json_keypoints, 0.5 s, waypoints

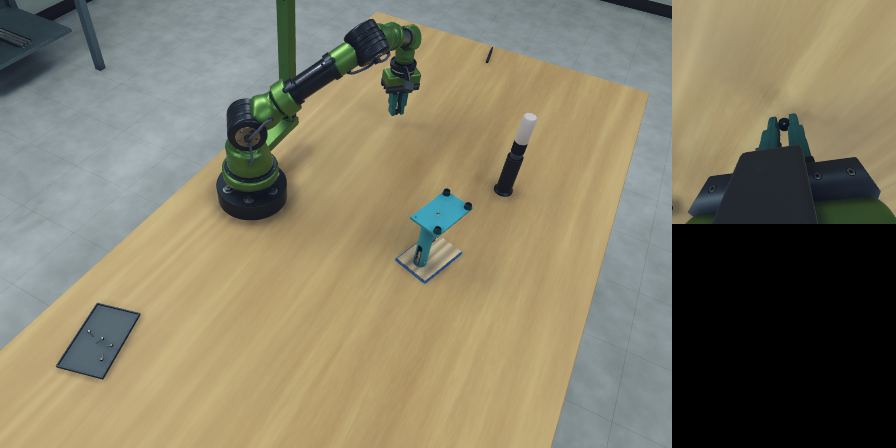R 175 461 807, 0 0 -100, 71 71 0, 16. Camera 613 -773 1724, -30 61 -74, 87 48 4
{"arm": {"points": [175.3, 461.2, 927.4, 162.3, 448.8, 807.4, 187.6, 474.1, 807.4]}}

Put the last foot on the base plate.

{"arm": {"points": [266.6, 293.3, 983.8, 254.3, 281.4, 863.8, 278.1, 305.1, 863.7]}}
